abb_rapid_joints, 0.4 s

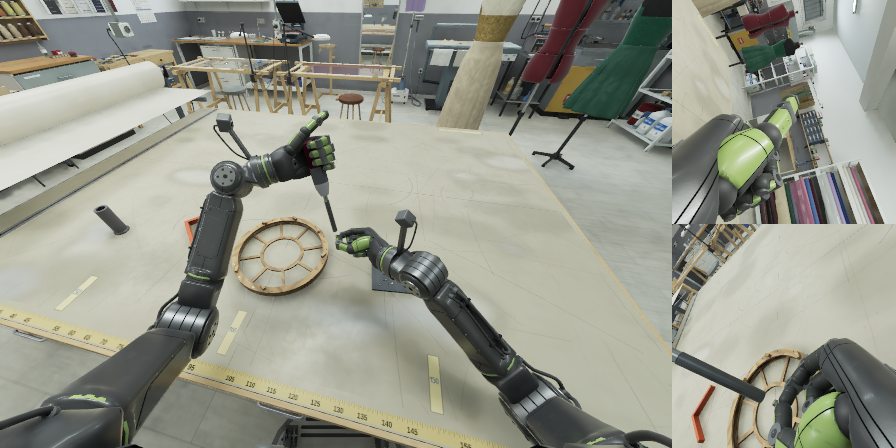R joints 18 25 -33 126 24 -57 109, 461 2 951, 22 94 -25, 89 -30 -34, 0, tips 19 41 106, 19 53 107, 7 45 63, -10 43 56, -22 42 51. L joints 41 12 -14 95 99 -57 63, 509 -4 1174, -36 -86 35, -89 44 16, 0, tips 65 -95 79, 22 -33 66, 5 -32 67, -11 -31 67, -29 -45 76. Torso joints 394. Base. Head 0 45. Camera 104 0 1365, 70 0 -71, 0 -100 0
T_ROB_R: MoveAbsJ [17.6,24.6,-33.1,126.0,23.8,-57.2,108.9], vmax, fine, tool0;
T_ROB_R: g_MoveTo 0.0;
T_ROB_R: Set_thumb [18.8,40.6,105.9];
T_ROB_R: Set_index [19.0,52.9,107.4];
T_ROB_R: Set_middle [6.9,44.5,62.6];
T_ROB_R: Set_ring [-9.9,43.0,56.2];
T_ROB_R: Set_little [-22.3,42.1,51.1];
T_ROB_L: MoveAbsJ [41.1,11.6,-14.3,95.0,98.6,-57.1,62.9], vmax, fine, tool0;
T_ROB_L: g_MoveTo 0.0;
T_ROB_L: Set_thumb [65.2,-95.3,79.4];
T_ROB_L: Set_index [22.4,-33.4,66.0];
T_ROB_L: Set_middle [4.9,-31.8,66.9];
T_ROB_L: Set_ring [-11.4,-31.2,67.0];
T_ROB_L: Set_little [-28.5,-44.7,75.5];
Set_torso [393.8];
Set_base [0.0,0.0,0.0];
Set_head [0.0,45.1];

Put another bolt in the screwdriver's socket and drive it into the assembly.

T_ROB_R: MoveAbsJ [17.4,24.8,-33.2,125.9,23.7,-56.1,108.3], vmax, fine, tool0;
T_ROB_R: Set_thumb [18.1,45.5,103.8];
T_ROB_R: Set_index [20.4,46.7,103.1];
T_ROB_R: Set_middle [6.8,44.6,62.6];
T_ROB_R: Set_ring [-10.0,43.1,55.9];
T_ROB_R: Set_little [-22.0,42.2,51.2];
T_ROB_L: MoveAbsJ [41.3,11.8,-14.4,95.1,98.5,-57.1,63.1], vmax, fine, tool0;
T_ROB_L: Set_thumb [64.2,-96.2,79.2];
T_ROB_L: Set_index [22.4,-35.9,60.7];
T_ROB_L: Set_middle [5.0,-36.1,60.3];
T_ROB_L: Set_ring [-11.7,-34.2,61.4];
T_ROB_L: Set_little [-28.8,-45.0,74.0];
Set_base [0.1,0.0,0.0];
